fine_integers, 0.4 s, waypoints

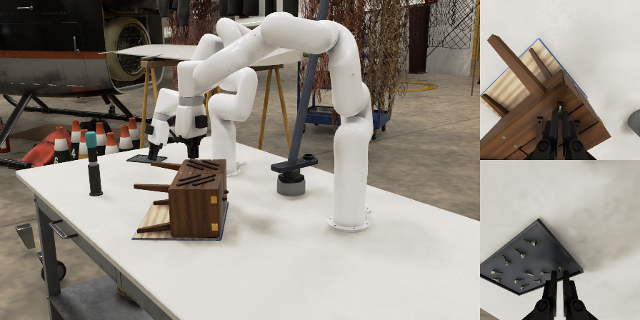R 210 -646 37, 31 -5 -95, 4 100 -3, 8. L 343 -84 192, 0 0 -100, -98 -20 0, 6. Camera 1191 1366 635, -56 -78 -27, -81 58 -2
21037,-64580,3681,509,28273,-582,799,34273,-8440,19191,24333,-19809,15,604

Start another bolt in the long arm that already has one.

21255,-64515,3016,554,28296,-555,900,34249,-8497,19130,24327,-19813,13,31
